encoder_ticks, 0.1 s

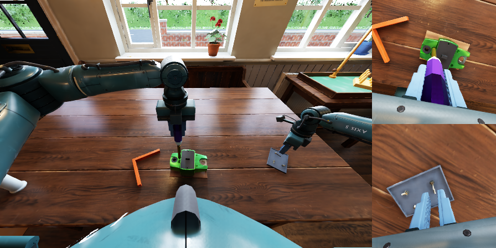R joints 84 69 -105 84 -89 70 -30, 454 -457 49, 0 1 -100, 70 -71 -1, 14. L joints 96 21 -89 102 96 -92 82, 413 29 216, 0 0 -100, 2 -100 0, 28. Torso joints 363. Base. Head 0 43. Camera 112 0 536, 73 0 -68, 0 -100 0
3006,2836,857,3002,1031,2840,1708,14,3142,2286,1036,3205,3139,999,2978,28,363,0,0,2048,2047,2538

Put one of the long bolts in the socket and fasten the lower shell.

3006,2836,857,3001,1031,2840,1708,14,3135,2288,1033,3208,3132,1005,2978,1,363,0,0,2048,2048,2538
